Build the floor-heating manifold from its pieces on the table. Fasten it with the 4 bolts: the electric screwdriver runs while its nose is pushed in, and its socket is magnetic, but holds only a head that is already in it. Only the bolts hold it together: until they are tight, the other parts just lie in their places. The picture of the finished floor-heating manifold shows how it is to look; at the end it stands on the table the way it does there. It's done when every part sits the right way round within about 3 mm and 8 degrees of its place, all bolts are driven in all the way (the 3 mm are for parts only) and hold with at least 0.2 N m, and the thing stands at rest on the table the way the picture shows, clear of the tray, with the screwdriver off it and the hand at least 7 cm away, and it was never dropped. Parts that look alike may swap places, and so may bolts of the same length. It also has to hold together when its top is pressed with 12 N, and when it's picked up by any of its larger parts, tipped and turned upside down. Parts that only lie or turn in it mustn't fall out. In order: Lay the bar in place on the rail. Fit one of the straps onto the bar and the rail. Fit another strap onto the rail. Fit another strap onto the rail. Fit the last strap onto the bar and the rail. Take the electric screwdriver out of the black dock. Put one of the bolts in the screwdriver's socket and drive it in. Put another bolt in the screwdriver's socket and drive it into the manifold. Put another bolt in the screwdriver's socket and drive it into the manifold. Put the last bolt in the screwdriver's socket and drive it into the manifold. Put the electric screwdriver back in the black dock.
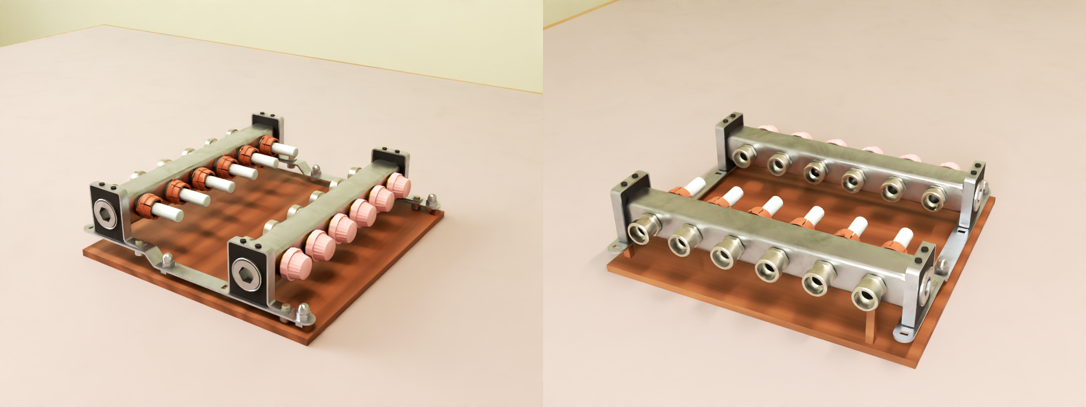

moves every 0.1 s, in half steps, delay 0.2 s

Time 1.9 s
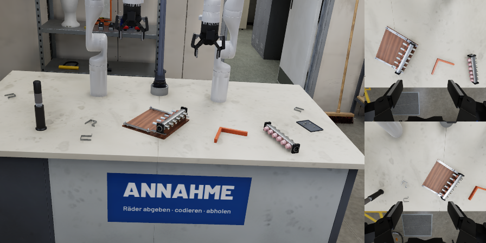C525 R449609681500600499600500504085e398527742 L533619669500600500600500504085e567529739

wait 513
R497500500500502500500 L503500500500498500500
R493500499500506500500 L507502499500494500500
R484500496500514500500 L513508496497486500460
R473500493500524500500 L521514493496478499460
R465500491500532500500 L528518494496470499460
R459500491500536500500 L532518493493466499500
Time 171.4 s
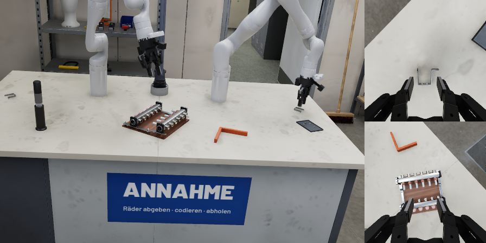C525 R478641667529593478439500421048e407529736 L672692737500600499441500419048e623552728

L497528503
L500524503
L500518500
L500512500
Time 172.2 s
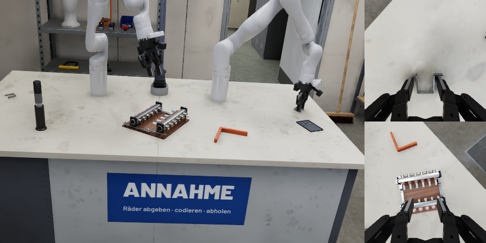C525 R478641667529593478439500421048e407529736 L672700738500600500441500419048e628556728

L500500500500500500460
L500500500500500500460
L500502500500500500490
L500500500500500500490
L500500500500500500490
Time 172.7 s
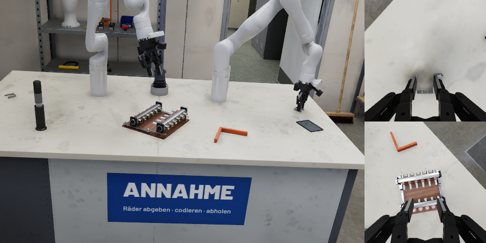C525 R478641667529593478439500421048e407529736 L672700738500600499441500419035e628556728

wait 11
L500496500
L500488500
L501474499
L501462499
L491456494501500501500
L479454490503500503500
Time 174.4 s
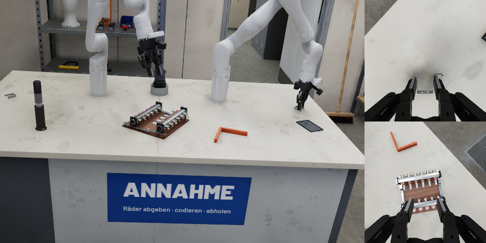C525 R478641667529593478439500421048e407529736 L672696738500600499441500419035e625553728

L455464481506500506500
L433474471507500510500
L416482463511500514500
L409484459510500515500
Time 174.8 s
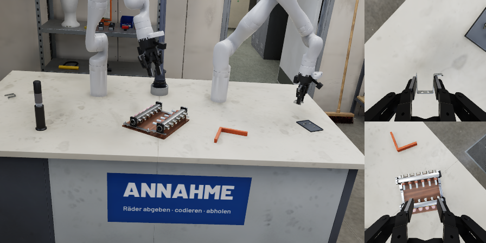C525 R478641667529593478439500421048e407529736 L667688736499600501442500419035e618549727

L408482457510502515500
L408482457512502517500
L409480456513500515500
L405480457511500514500
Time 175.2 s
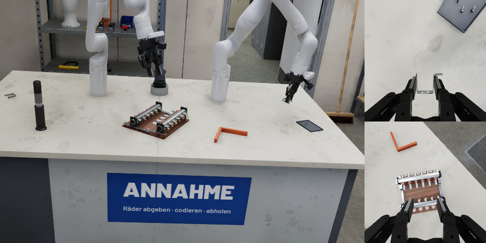C525 R478641667529593478439500421048e407529736 L649684728489599508441500419035e607546719

L405482457510500515500
L406482459510500515500
L406484459512502517500
L406486459510502515500e459500474
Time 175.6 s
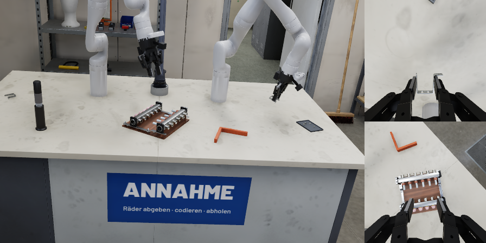C525 R478641667529593478439500421048e407529736 L627680718478596517441500419035e594543713

L406488459510500515500
L405486460510500515500
L406486459510500515500
L406486459510500515500
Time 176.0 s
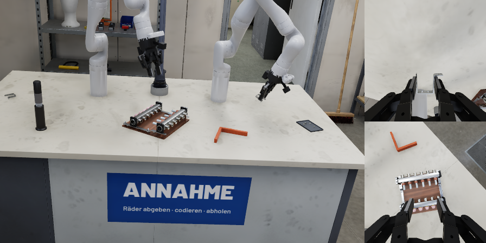C525 R478641667529593478439500421048e407529736 L609677711469592523441500420035e587543709

L406484459510500515500
L408482460510500515500
L408482460509500517500
L406482459509500517500
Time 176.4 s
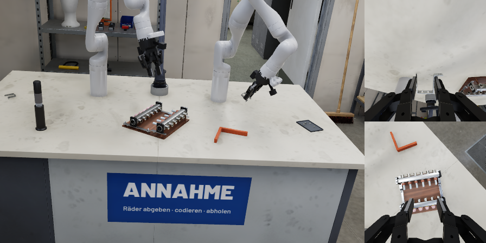C525 R478641667529593478439500421048e407529736 L589674702460587530440501420035e580544705

L405484457510500515500
L406486459510500515500
L408484457510500515500
L408482454510500515500e471522466
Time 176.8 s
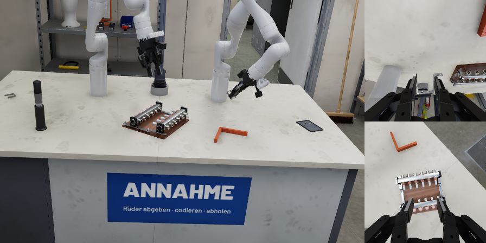C525 R478641667529593478439500421048e407529736 L569670694452580536440500420035e574546700

L408482454510500515500
L406482456510500515500
L406482456510500515500
L408482457510500515500
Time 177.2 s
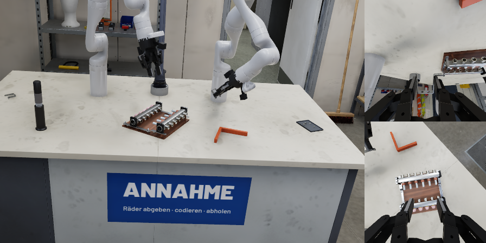C525 R478641667529593478439500421048e407529736 L550666685444571543439500420035e568550694

L410482457510498515500
L408482457510498515500
L406482459510500515500
L408482457510500515500
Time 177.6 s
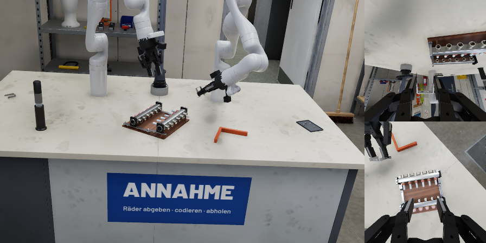C525 R478641667529593478439500421048e407529736 L530662676438562548439500421035e562555687

L408482457510498515500
L406484459510498515500e468542466
L408484460510500515500
L409486461510500515500
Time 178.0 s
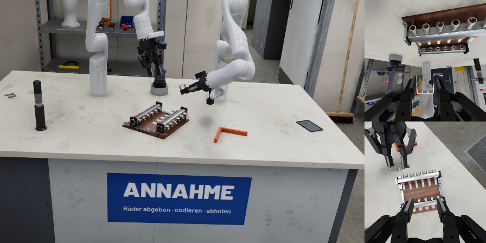C525 R478641667529593478439500421048e407529736 L510658667432551553439500421035e557563680

L420492473507498513500
L431502491506498508500
L452506501503498506500
L472508509
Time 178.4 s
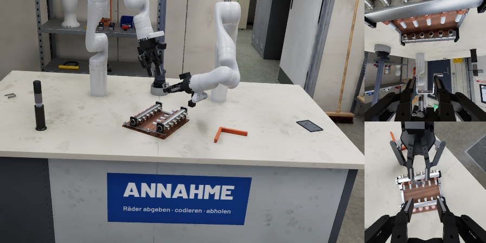C525 R478641667529593478439500421048e407529736 L492655660428540557438500421035e550572674

L489504506
hold
hold
hold
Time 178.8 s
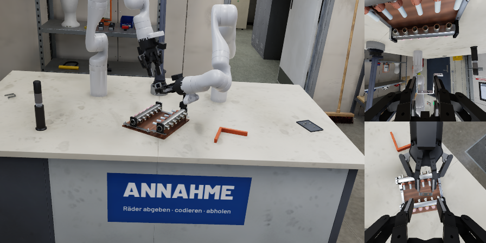C525 R478641667529593478439500421048e407529736 L484657661427537557439500421035e547574673

hold
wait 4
R500502500
R501508499
R503516494
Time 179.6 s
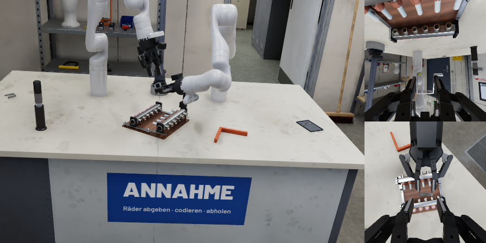C525 R478641667529593478439500421048e407529736 L484657661427538557439500421035e547574673

R506528491
R510538490500502500500
R511540491
R511532491
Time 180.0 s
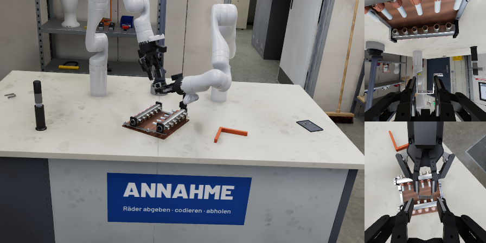C525 R478646666529593478439500421048e408529733 L484657661427538557439500421035e547574673

R506522494
R504512499
hold
R500500500
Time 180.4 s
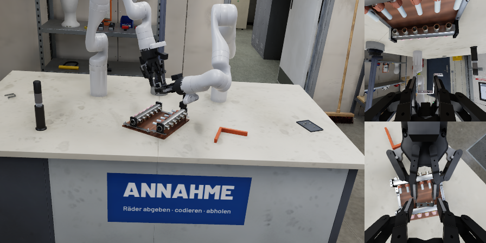C525 R480652664529593478438500422048e412531728 L484657661427538557439500421035e547574673

R500500500500500500460
R500500500500500500460
R500500500500500500460
R500500500500500500460
R500500500500500500490
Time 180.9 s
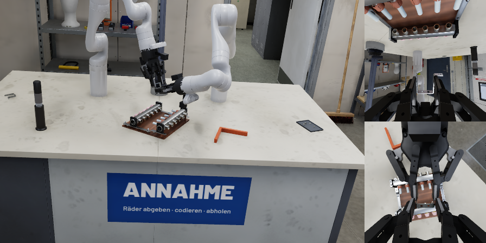C525 R481652664529593478438500421035e412531728 L484657661427538557439500421035e547574673

R500500500500500500490
R500500500500500500490
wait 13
L500500500500500500514
hold
hold
hold
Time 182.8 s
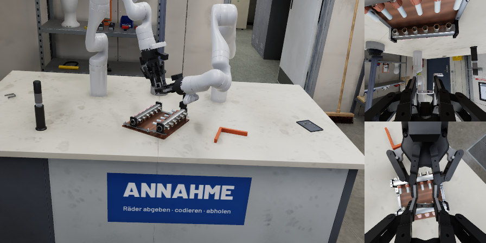C525 R481652664529593478438500421034e412531728 L484657661427538557439500421035e547574673

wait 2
L504498499
L510494496
L520490486
L531484477
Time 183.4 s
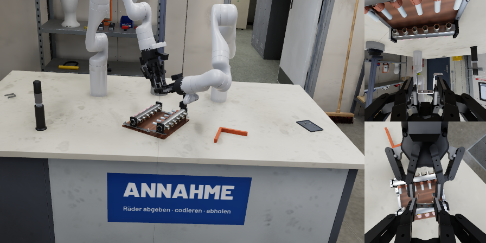C525 R481652664529593478438500421034e412531728 L485657661427538557439500421049e548574673

L541482473499500499500
L545482474497502497500
R499500499500502500500 L551486485496506493500
R500502497501506501500 L557492499490510487500
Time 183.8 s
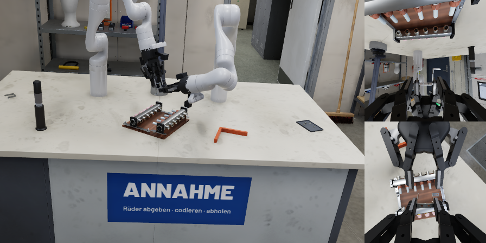C525 R481652664529593478438500421034e412531728 L491654657427539556439500421049e551574673

R503506491503512503500 L560498513484514482500
R504510484504520504500 L564502520480518478500
R503512477506528506500 L564504523479520476500
R504514476506532506500 L565502522476520476500e481452543
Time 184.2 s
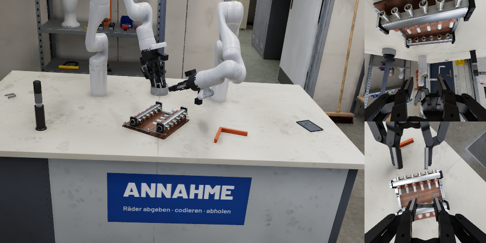C525 R481653663526594477433501426034e415532727 L504652656436551557433499426049e553567677

R504516476504534507500 L565504525476520476500
R504516476507534507500 L564504526476520476500
R507514473507534507500 L564502526476520479500
R507516473509534506500 L567500523474520481500
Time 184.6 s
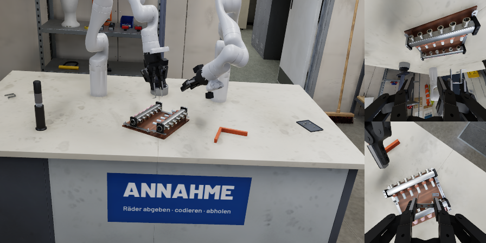C525 R481656659518595476420501441034e421534724 L516652660451567555425499434049e551560684

R508516477507534504500 L570500520473520479500
R507516476507534504500 L567498520473520479500
R507516476509534503500 L567500520471520481500
R505516474509534503500 L565502522472520483500
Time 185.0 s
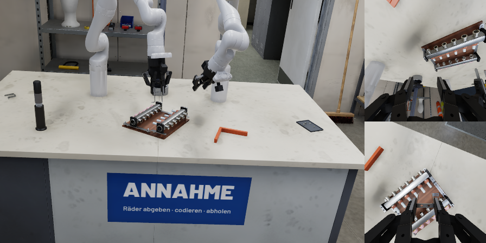C525 R483659653508597479406500466034e433539719 L532653666471584545415499447049e550546699

R507514476509534503500 L565502522470520485500
R508514477510534501500 L567500523470520485500
R505516474510534501500 L565498522470520485500
R505516474508534500500 L562500522469518486500
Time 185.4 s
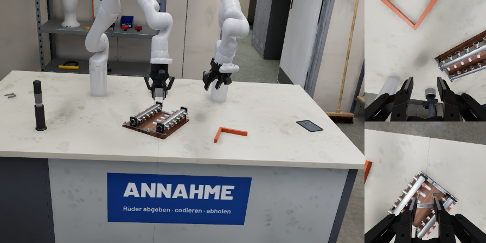C525 R484662648502599483401500487034e439543715 L544653670484593532409499458049e552539711

R505516474508532500500 L561500520470518488500
R507516476510532498500 L560498519472518489500
R505516474510534498500 L548498516476514493500
R507514476508534497500 L533498512483510495500
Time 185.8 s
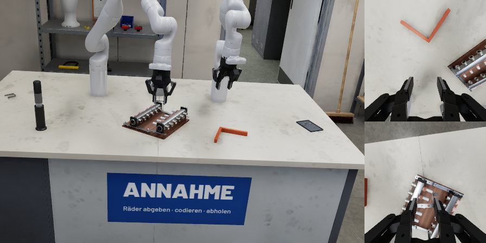C525 R485665643499599490401500512034e445549708 L557653674495599512404499471049e556531729

R505514477508532497500 L517498505490504496500
R507518479508530497500 L507498501
R505524483506524497500
R503528489504516499500
